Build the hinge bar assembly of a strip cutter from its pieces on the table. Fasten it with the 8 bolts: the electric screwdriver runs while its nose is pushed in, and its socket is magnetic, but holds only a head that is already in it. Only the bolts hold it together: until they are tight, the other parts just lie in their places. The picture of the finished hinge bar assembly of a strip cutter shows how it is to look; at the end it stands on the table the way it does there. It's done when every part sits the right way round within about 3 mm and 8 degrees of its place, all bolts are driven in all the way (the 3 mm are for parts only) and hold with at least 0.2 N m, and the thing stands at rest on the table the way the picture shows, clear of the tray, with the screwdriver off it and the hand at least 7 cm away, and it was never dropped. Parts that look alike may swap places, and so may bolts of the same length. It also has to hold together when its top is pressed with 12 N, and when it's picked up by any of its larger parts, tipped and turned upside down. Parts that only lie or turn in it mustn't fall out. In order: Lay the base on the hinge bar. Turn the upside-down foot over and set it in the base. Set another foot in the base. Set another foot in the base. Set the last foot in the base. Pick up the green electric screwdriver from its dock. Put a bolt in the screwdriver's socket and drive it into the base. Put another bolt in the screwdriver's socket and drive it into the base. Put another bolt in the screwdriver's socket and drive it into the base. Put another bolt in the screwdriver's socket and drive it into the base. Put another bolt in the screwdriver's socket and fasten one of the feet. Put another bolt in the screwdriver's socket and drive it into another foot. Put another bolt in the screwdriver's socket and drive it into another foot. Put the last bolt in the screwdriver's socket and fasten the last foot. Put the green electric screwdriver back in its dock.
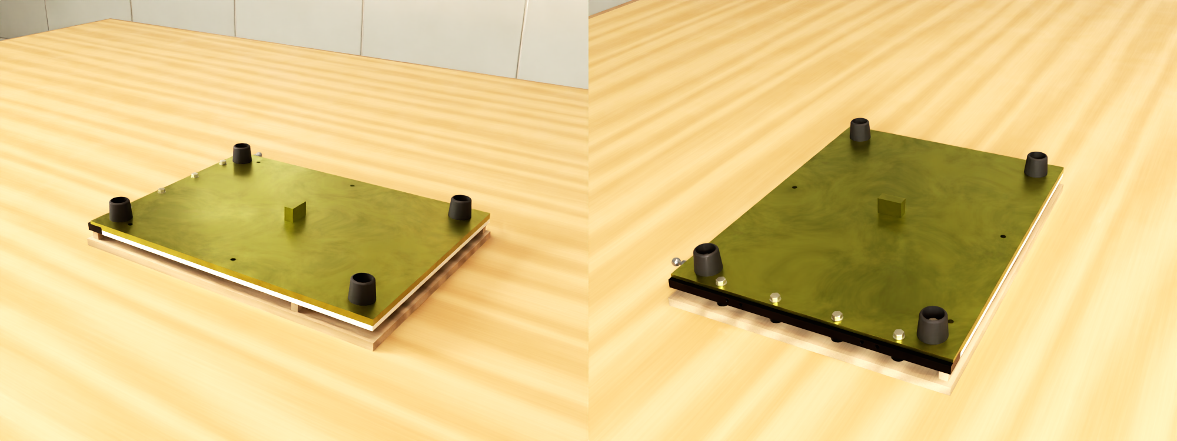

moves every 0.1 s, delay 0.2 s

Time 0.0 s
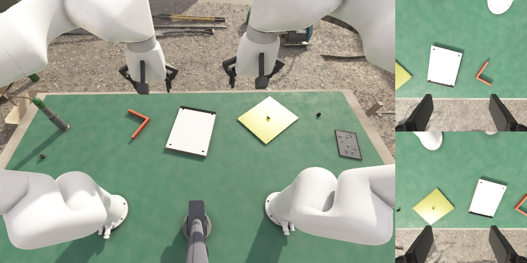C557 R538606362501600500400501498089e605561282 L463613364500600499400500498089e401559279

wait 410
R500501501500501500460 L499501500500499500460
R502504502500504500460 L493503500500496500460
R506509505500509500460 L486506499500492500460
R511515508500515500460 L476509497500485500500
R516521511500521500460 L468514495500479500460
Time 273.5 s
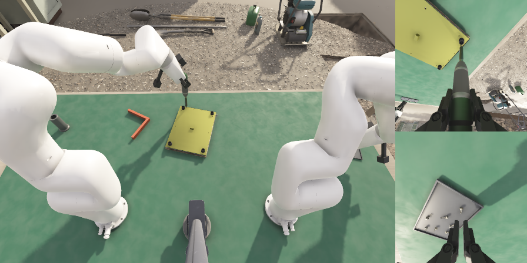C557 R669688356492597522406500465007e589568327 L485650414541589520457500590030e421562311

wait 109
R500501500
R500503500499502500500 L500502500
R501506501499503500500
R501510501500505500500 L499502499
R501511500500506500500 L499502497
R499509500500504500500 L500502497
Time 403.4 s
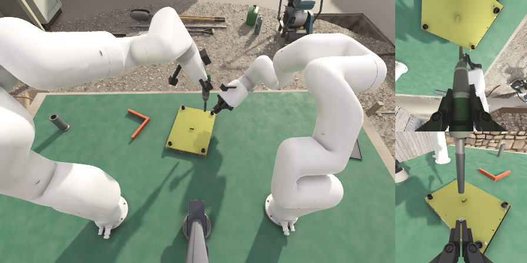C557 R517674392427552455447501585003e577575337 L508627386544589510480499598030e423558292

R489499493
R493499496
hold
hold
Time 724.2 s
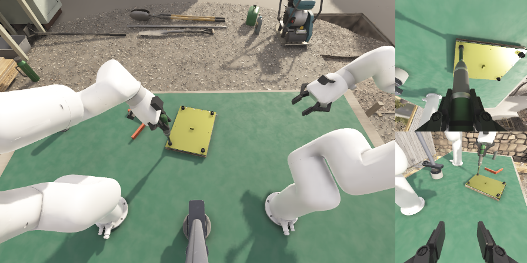C557 R599645374421552467461500592055e620570303 L468653358546589496510499599030e417560264

L501505498
hold
L500505498
hold
hold
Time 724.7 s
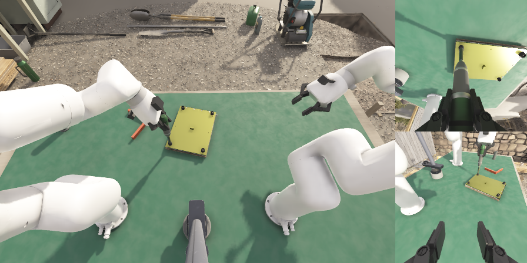C557 R599645374421552467461500592055e620570303 L469653358545589496511499599030e417560264

L500504498
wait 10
L500504499499499500500
L500503499499498500500
L500501499499497500500
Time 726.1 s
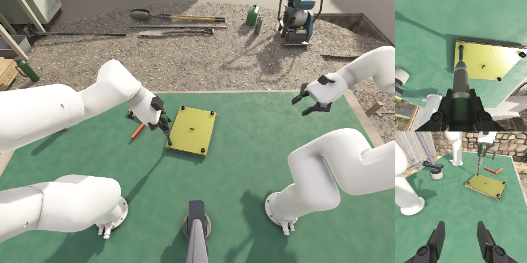C557 R599645374421552467461500592055e620570303 L468653358546589496510499599030e417560264

L500500499500497501500
L501500499500497500500
L501499500499497500500
L501497500
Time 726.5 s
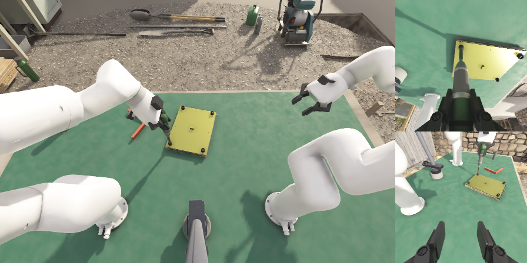C557 R599645374421552467461500592055e620570303 L468652358546589498506499600030e417561262

L500495500
L500493500
L500489501499500500500
L500488500
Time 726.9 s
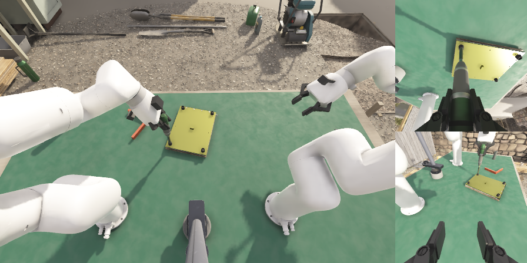C557 R599645374421552467461500592055e620570303 L469651358545589499505499600030e417561261

L500487500
L500489500
L500493501
hold
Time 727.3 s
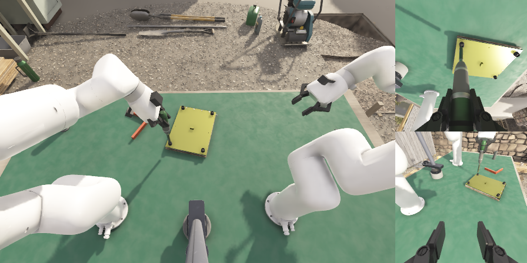C557 R599645374421552467461500592055e620570303 L469646358545589498505499600030e417562260

L500497501
hold
hold
hold
hold
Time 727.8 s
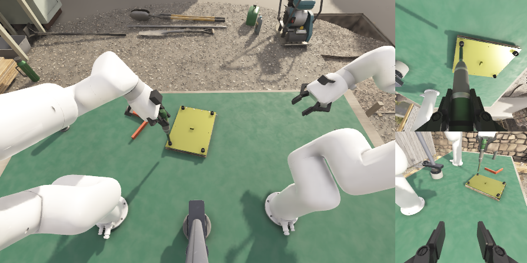C557 R599645374421552467461500592055e620570303 L469645358545589498505500600030e417562260

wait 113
L500499500
L500495500500498500500
L498489501500496501500
L491484503499493502500
L483484504498490503500
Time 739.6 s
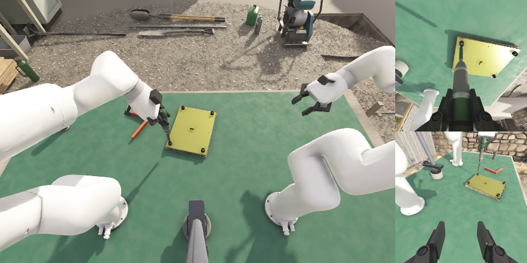C557 R599645374421552467461500592055e620570303 L468643359545589500501499600030e417563258

L472486507498486504500
L462488509498484504500
L454492510498483504500
L450495509499483504500
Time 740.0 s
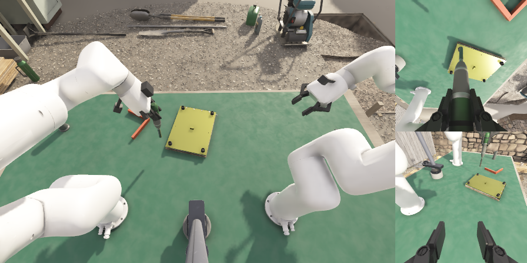C557 R599645374421552467461500592055e620570303 L457637361540592505482502598030e420565253

L449497510499482504500
L450496511499482503500
L449496511499482503500
L448496510500483503500
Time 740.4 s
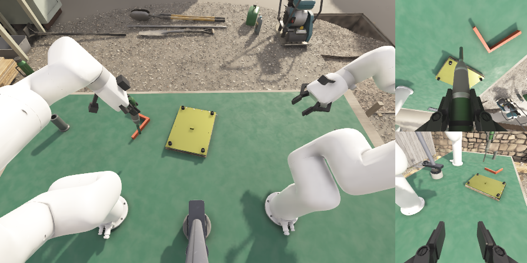C557 R599645374421552467461500592055e620570303 L435636366533593514456502590030e425566251

L447497511500483503500
L447497511500483502500
L448496511501482502500
L448496511501481502500
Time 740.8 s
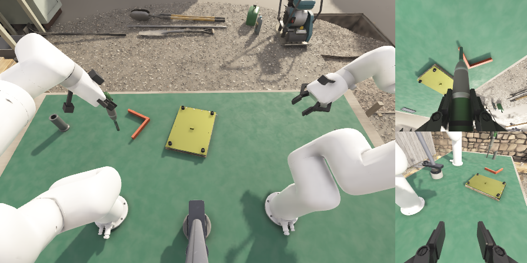C557 R599645374421552467461500592055e620570303 L412634370525595520435501576030e428565256

L451497511501482502500
L451498510502483501500
L449498510503483500500
L449499510503482500500
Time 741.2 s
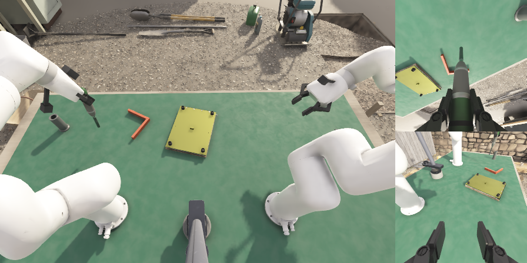C557 R599645374421552467461500592055e620570303 L390633375517594528417498556030e428562263

L449497510503482500500
L449495510503482500500
L447496509503483500500
L448497510503483499500
